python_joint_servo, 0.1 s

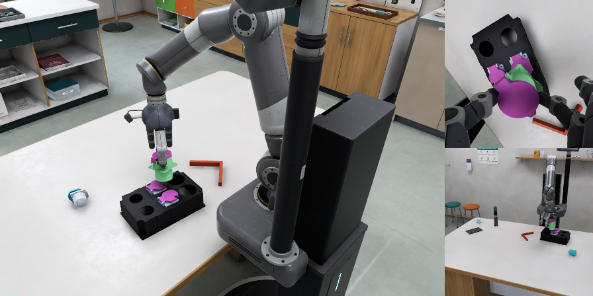R joints -15 10 -5 118 -10 70 20, 454 110 197, -14 10 -98, 81 -55 -18, 56, tips 0 -42 176, 30 95 176, 0 38 178, -30 94 176. Torso joints 679. Base. Camera -377 686 915, 57 -59 -57, -71 -70 1
arm.servo_j([-0.269, 0.175, -0.090, 2.056, -0.171, 1.222, 0.346])
arm.gripper.move(0.056)
arm.move_thumb(0.000, -0.042, 0.176)
arm.move_index(0.030, 0.095, 0.176)
arm.move_middle(0.000, 0.038, 0.178)
arm.move_ring(-0.030, 0.094, 0.176)
torso.move(0.679)
base.move(0.000, 0.000, 0.000)

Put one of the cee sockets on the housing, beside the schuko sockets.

arm.servo_j([-0.213, 0.169, -0.146, 2.080, -0.134, 1.214, 0.424])
arm.gripper.move(0.041)
arm.move_thumb(0.000, -0.021, 0.171)
arm.move_middle(0.000, 0.009, 0.169)
